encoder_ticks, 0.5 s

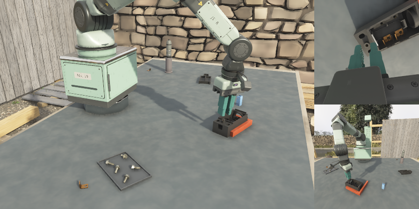R joints 26 62 35 89 -41 48 -114, 520 -57 87, -9 4 -100, 66 75 -3, 16. Camera 638 -919 476, -36 84 -40, 92 39 -1
2349,2757,2447,3059,1587,2591,751,16

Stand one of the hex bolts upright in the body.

2400,2750,2388,3027,1739,2705,950,22
